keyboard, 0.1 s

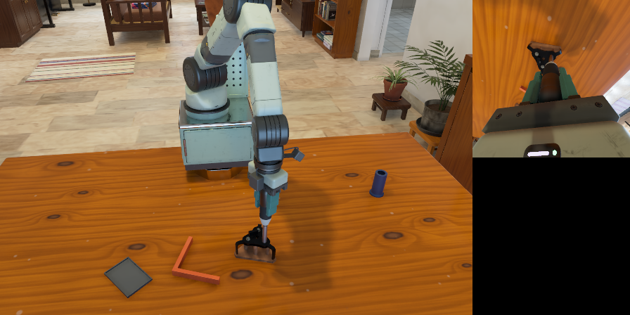R 68 631 738, -1 100 1, 62 1 -78, 33. Camera 817, -1 55 84, 100 1 0

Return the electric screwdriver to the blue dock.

> x33
